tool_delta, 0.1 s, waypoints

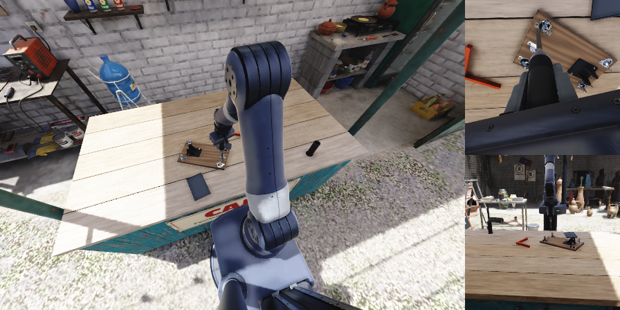R -59 631 501, -12 98 17, -82 0 -57, 32. Base. Camera 1604, 0 82 57, 100 0 0

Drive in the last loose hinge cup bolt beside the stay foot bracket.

R502500508501500500468 B500500500
